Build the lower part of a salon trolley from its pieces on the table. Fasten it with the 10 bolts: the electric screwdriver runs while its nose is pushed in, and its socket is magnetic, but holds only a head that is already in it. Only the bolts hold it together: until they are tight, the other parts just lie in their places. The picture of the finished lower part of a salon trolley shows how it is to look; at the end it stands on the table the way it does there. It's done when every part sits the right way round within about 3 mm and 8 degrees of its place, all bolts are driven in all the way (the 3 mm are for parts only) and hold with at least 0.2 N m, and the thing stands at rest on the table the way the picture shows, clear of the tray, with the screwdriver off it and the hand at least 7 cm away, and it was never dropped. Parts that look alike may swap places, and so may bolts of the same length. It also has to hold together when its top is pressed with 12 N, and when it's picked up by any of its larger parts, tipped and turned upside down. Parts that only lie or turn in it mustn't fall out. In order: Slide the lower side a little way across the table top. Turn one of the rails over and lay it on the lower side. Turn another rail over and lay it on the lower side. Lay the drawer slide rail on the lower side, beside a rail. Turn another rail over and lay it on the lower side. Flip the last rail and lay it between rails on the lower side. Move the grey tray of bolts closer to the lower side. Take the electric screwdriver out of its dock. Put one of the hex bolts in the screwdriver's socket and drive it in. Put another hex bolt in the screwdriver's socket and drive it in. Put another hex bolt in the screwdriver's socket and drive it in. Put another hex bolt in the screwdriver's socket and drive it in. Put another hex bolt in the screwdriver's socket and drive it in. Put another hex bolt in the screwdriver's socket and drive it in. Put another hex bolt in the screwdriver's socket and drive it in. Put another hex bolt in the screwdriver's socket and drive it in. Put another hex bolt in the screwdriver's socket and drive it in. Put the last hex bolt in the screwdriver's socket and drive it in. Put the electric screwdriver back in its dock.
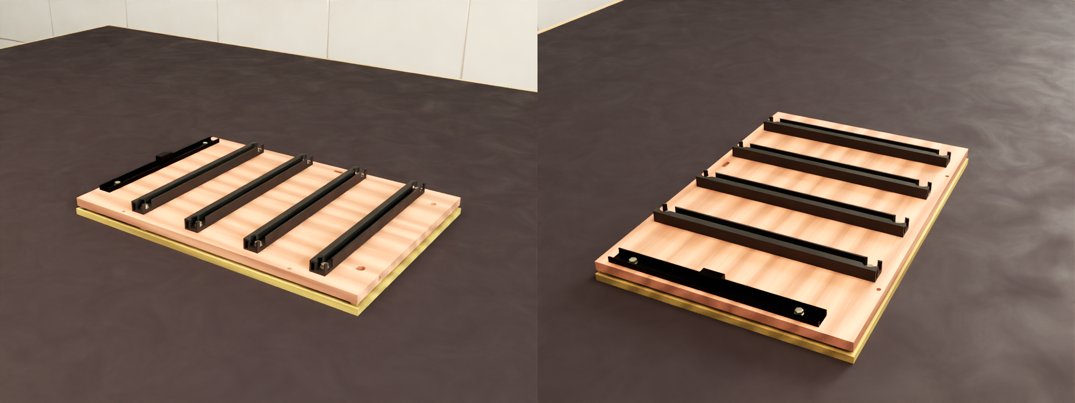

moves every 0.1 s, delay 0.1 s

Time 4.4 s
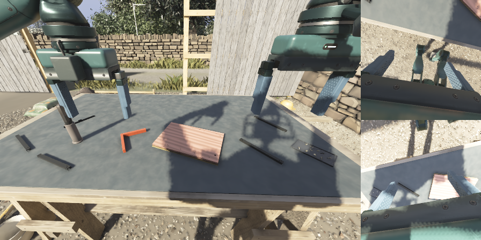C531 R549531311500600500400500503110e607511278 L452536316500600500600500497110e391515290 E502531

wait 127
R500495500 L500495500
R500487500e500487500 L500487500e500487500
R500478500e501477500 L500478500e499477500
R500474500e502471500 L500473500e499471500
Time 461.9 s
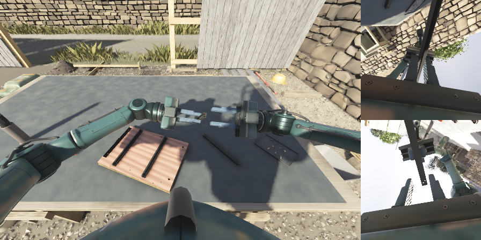C543 R522570331401494509489564424034e622551270 L514580339599512488517435574013e404577295 E500543

R530513493498500476500 L485520484515515519500
R528515492498500471500 L483522483517517522500e495470512
R529516493497500468500 L482523483518517523500
R530516493497500467500 L481523484518517524500
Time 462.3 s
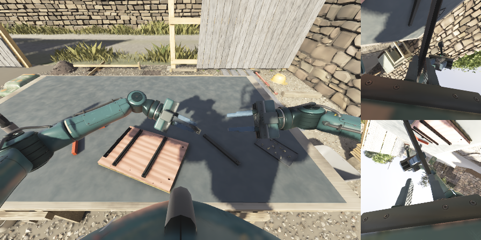C543 R537576328405531508513561422034e627541260 L507589332586544474551430550013e401564299 E500543

R531516493497500467500 L481523484518517524500
R532515493497500467500 L481523485518517523500
R533515493496500466500 L480523486518517523500
R534515492496500466500e498486505 L480522487517517523500
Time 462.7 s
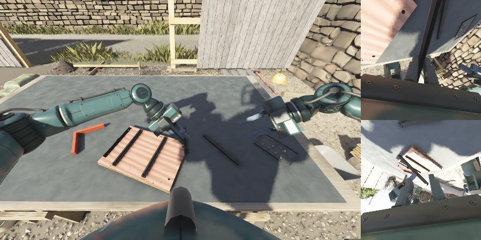C543 R550582325430571506539546420034e628536258 L499599326559576472581444517013e402555303 E500543

R534514492497500466500 L480521487517517523500
R535512492497500466500 L479520487518517523500
R533511493497500468500 L480520488517517522500
R529509493497500472500 L481520490516516521500
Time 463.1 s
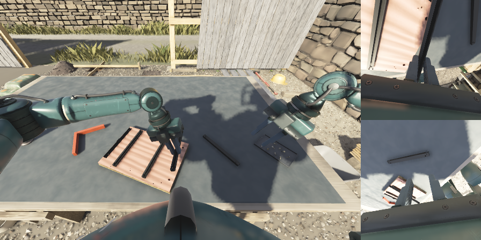C543 R562588322465594503553523418034e627533260 L492607321529594482594469488013e405549305 E500543

R523507494497499478500e494490512 L485520492513513517500
R515504496498499485500 L490519495509509512500
R508501498499500491500 L494516497505505507500
L497512498
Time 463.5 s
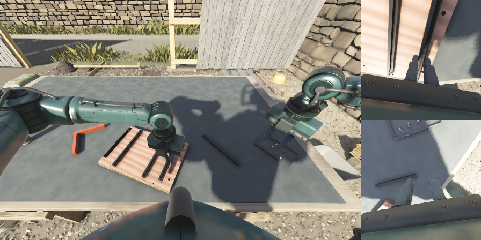C543 R573591320498600500557501418034e624529265 L485616318501600499594499466013e411547308 E500543

L499508499
Le501498501
hold
hold
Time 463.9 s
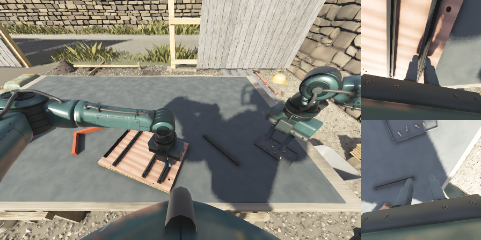C543 R573590319500600500557500418034e624529265 L485618317500600500594500465013e412547308 E500543

hold
hold
hold
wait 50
L500501500501500500500
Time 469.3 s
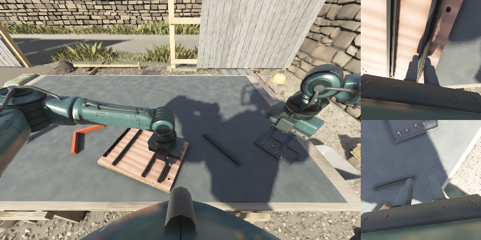C543 R573590319500600499557500418034e624528265 L485617317500600500594500465013e412545308 E500543

L500502501
L500502501501500501500
L500503500
L501503500
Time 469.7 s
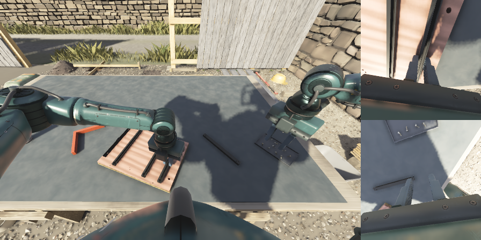C543 R573590319500600499557500418034e624528265 L485618318499600501594501465013e412546309 E500543

L501503500
L500503500
L500503500
L500503500
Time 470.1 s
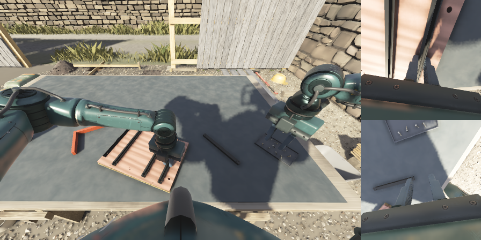C543 R573590319500600500557500418034e624528265 L485619318499600501594501465013e413546309 E500543

hold
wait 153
R500501500500499500500 L500503500500500500521
R498502501500496500500e499496502
R496504502500492500500 L500502500
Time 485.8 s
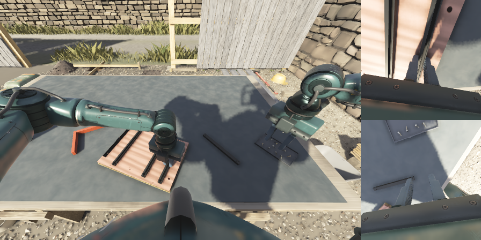C543 R573590319500600500557500418034e624528265 L485620318499600500594501465017e413546309 E500543

R492506503500485500500
R488509504500479500500
R485511507500473500500 L500498500
R483512507500470500500 L500495500
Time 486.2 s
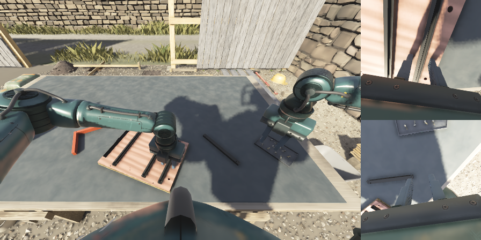C543 R569593321500600499576500434034e622528270 L485621318499600501594501465034e413547309 E500543

R483513507500469500500 L500489500
R483512507500468500500e489498518 L499482500
R482513507500468500500 L494474501
R482513507501469500500 L486471501
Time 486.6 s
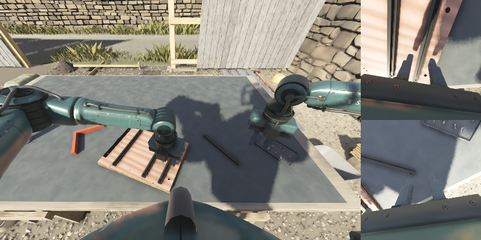C543 R562598324500600499597499475034e617528278 L484615318499600501594501465034e411543308 E500543

R482513507500469501500 L475474501
R483512507500468501500 L464479501500500500500
R483513507500468500500 L455483502
R483513507501469500500e486502517 L451485502
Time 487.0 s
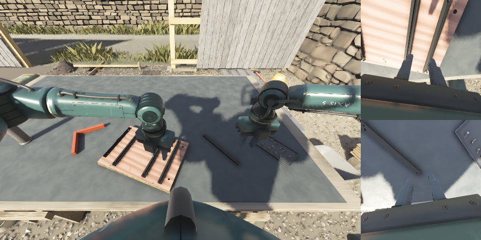C543 R555603326500600499599500514034e613529283 L475605318499600501594501465034e402539304 E500543

R483514507500471500500 L450486502
R486516506500475500500 L449487502
R489517504500482500500 L448487501
R494516503500488500500 L448486501
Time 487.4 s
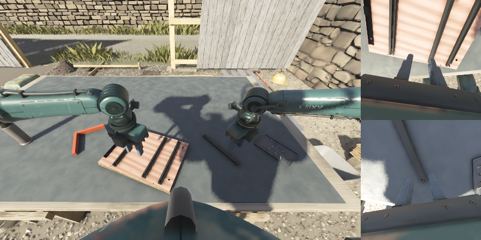C543 R548610329500600499585500553034e608532290 L454600319499600501594501465034e385537291 E500543

R497512501 L449486501
R499508500 L450487502499500500500
R500504500501500501500 L454487502
L461489501
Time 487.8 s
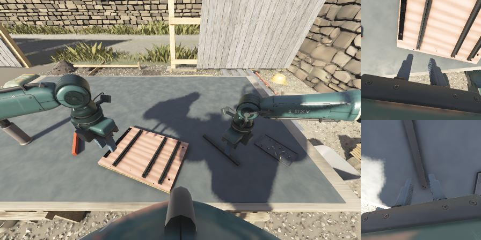C543 R547616330500600499578500562034e606534292 L430594319500600500594500465034e370536272 E500543

R501500500500500500500 L474493501
L484496501
R500500500 L493499501
hold
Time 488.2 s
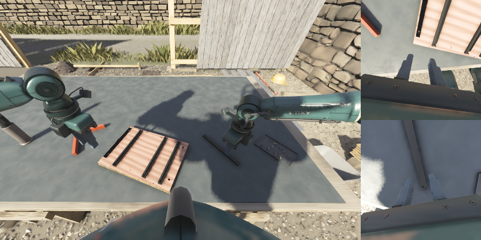C543 R547616330500600500578500562034e606534292 L421591320500600500594500465034e367536267 E500543

L500500500
hold
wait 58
R500502500
R500505500
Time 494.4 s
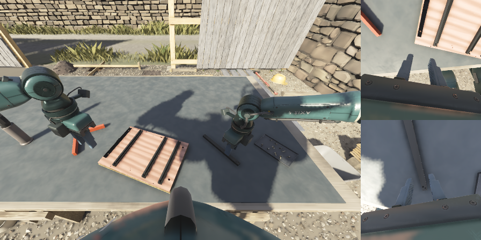C543 R547616330500600500578500562034e606534292 L420591320499600500594501465034e367536266 E500543

R500510500
R500514500
R500515500
R500515500
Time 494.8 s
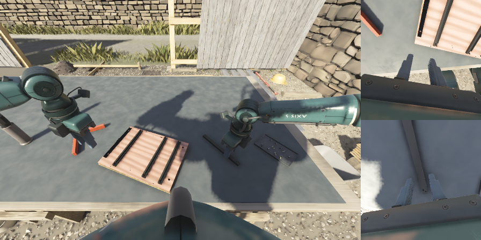C543 R547620330500600500578500562034e605536293 L420591320499600500594501465034e367536266 E500543

R500512501
R500509501
R500505500
hold
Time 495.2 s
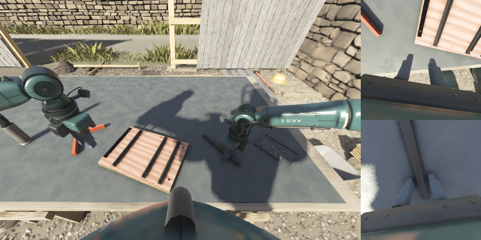C543 R547625330500600500578500562034e605539294 L420591320499600500594501465034e367536266 E500543

R500501500
R500501500500500500466
R500500500
hold
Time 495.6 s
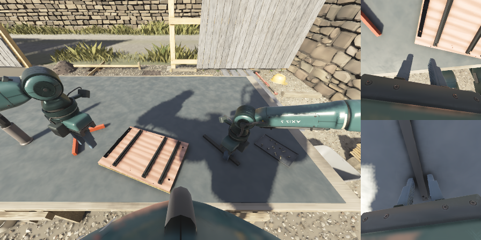C543 R547625330500600500578500562024e604539294 L420591320499600500594501465034e367536266 E500543

hold
hold
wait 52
R500498500 L502500502501501498500
R500494500 L506499505503503496500
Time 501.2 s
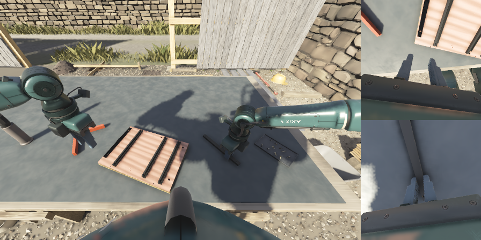C543 R547625330500600500578500562013e604539294 L420591320499600500594501465034e367536266 E500543

R499486500500500501500e502491498 L513499509505506492500
R497479501500499502500 L522498514508510487500
R492476503501497506500 L530498519512514481500
R485477505502494512500 L535496522514517478500
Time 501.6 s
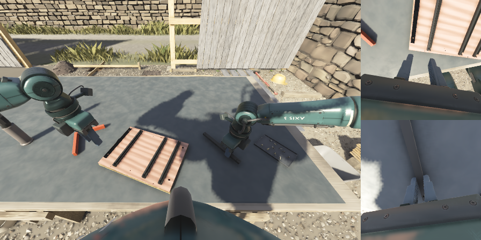C543 R546619330498600500578502563013e606536292 L427591324514599508588491454034e367538265 E500543

R478481508503491519500 L537495523515518476500
R471486511505488525500 L539494522515519476500
R467490513507487528500 L538494522516519475500e502507504
R466490515509487529500 L538493522516519475500
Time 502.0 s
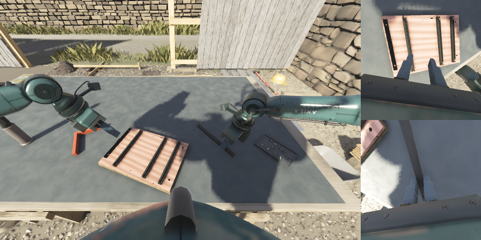C543 R538612333474597502568516572013e610538289 L440589332545587518571477433034e367540265 E500543

R465490514510487529500 L537493521516518475500
R465489513511488530500 L537493520515518475500
R466488513512489530500 L536492520515518476500
R467487513513490529500 L536492519515518476500
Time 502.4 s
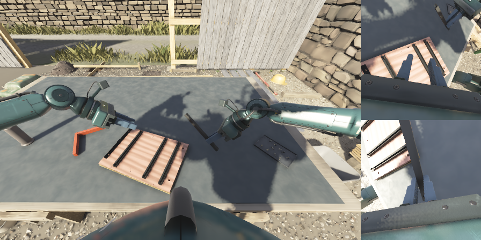C543 R523609339437577506543529586013e611548286 L456588341577561517540475412034e370547271 E500543

R467487513515491529500 L535492518516518476500
R467487514516493529500 L534492517516518476500
R469486513516494529500 L533493515514516478500e537546527
R470486513517495529500 L534494512512514481500e541546524
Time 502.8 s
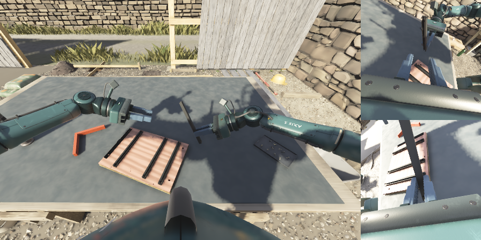C543 R510603345410543508520523595013e608564285 L471584348596529504508486401034e380562282 E500543

R473486512516497527500 L530497507508510487500e537536517
R476486510515499524500 L527498503505505493500
R482491507511500518500 L520501501502502497500e517513505
R488495505508500512500 L513501500
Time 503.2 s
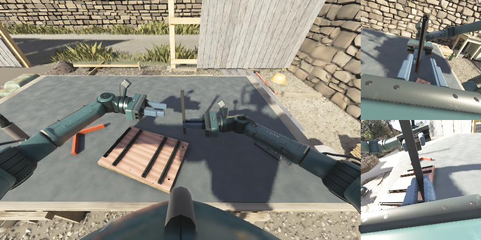C543 R498595350400501509509505599013e593586284 L484581352599509491491499400034e396576290 E500543

R494497503504500507500 L506501500
R498498501502500503500
hold
L500500500
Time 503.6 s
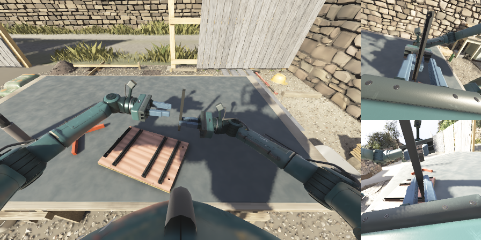C543 R495594351401491509509500600013e590588283 L487581352599508491491499400034e397576290 E500543

hold
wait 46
L502500500
L505501499
L511501499
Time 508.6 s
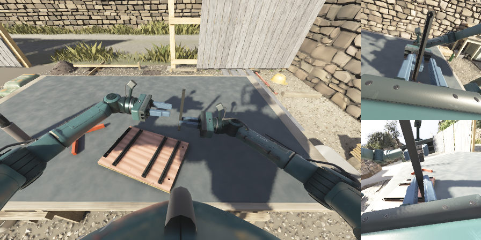C543 R495594351401491509509500600013e590588283 L487581352599509491491499400034e397576290 E500543

L515501499
L517501499
L517501499
L514501499
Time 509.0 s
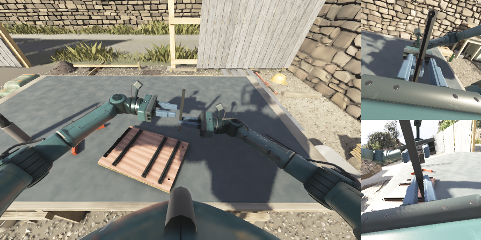C543 R495594351401491509509500600013e590588283 L493581351599508491491499400034e400577292 E500543

L511500499
L506500500500499500500
L503500500
hold
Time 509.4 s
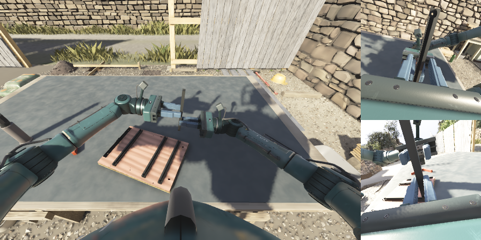C543 R495594351401491509509500600013e590588283 L497582351599508491491500400034e402578293 E500543

hold
L500500500500500500466
hold
hold
hold
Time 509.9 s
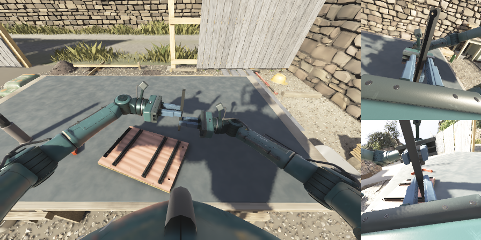C543 R495594351401491509509500600013e590588283 L497582351599509491491499400019e402578292 E500543

hold
hold
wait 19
R500500499500500500521
hold
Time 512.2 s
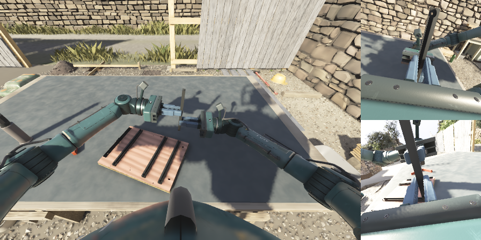C543 R495594351401491509509500600017e590588283 L497582351599509491491499400013e402578292 E500543

hold
hold
hold
hold
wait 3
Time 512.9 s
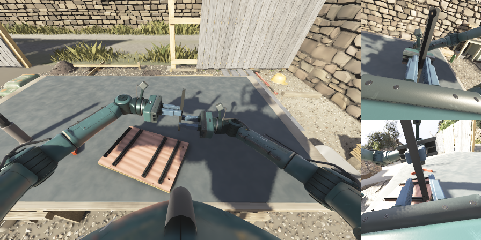C543 R495594351401491509509500600034e590588283 L497582351599509491491499400013e402578292 E500543

R501500500
R506501500
R515501499
R524502497500499498500e516492494 L499502499502502501500
R531502494500499496500 L496504497504504503500
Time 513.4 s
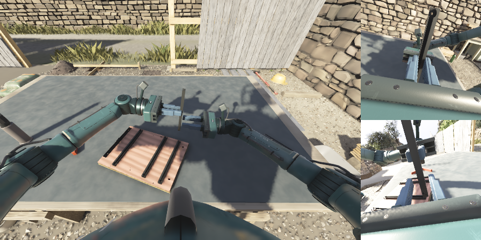C543 R500594351401492509509500600034e592588282 L497582351599509491491500400013e402578292 E500543

R536502492499500491500 L493507493508509506500
R539502488498500483500 L488510490513514508500
R540501484498500476500 L484513488517518510500
R540500481498500471500 L482516487520520512500e502482511
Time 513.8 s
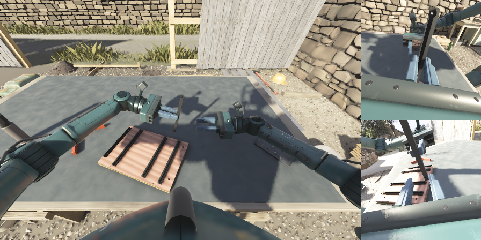C543 R515595346401510509509500600034e604580278 L493585348596520479476512404013e403576294 E500543

R541499480497500468500 L480517487521521514500
R543498479497500467500 L479517487521522514500
R544499478497500467500 L478518488521522513500
R544498479497500467500 L479517488521522513500
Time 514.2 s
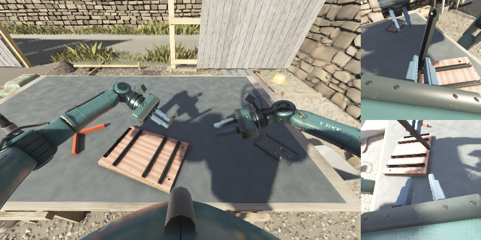C543 R532595338415553508509500600034e619560272 L485592343580545461445531423013e404569298 E500543

R545497479496500467500 L478517489521522514500
R546497479496500467500 L478517490521521514500
R547496479496500466500 L478517491521521513500e491486501
R546495479496499466500e502483498 L477517491521522513500
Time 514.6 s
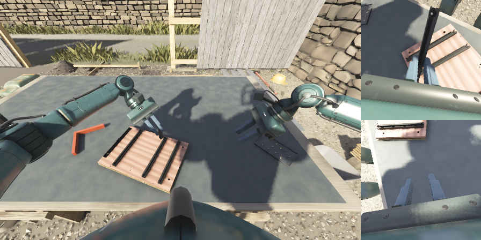C543 R551594329449586505510500599034e624548267 L476600338556571458419537455013e403564300 E500543

R544494480496499468500 L477516492521522513500e490489498
R540494482497499472500e500489501 L478515493521521513500
R532496485497500477500 L477517493521521514500
R521494491498500484500 L477513494521522513500
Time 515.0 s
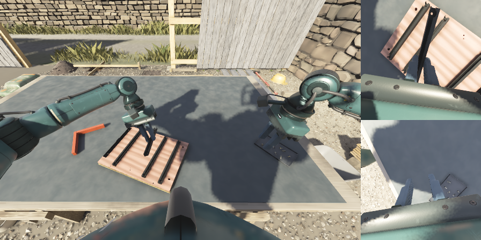C543 R568592321489599501510500600034e625543265 L466607335528591470404528494013e398560299 E500543

R511498495498499491500 L479515494520521513500
R504499498 L481516495519519512500
L484516496515515510500
R500500500500500500500 L489517497510511506500
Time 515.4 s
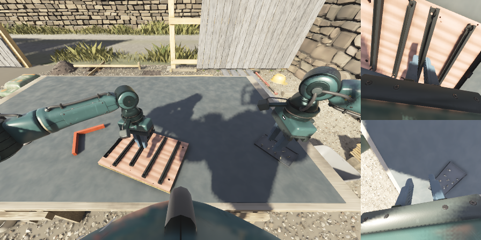C543 R573591319500600500509500600034e625541266 L458613333505600492404507527013e393557296 E500543

L493515498506506504500
L498512499
L500507500
hold
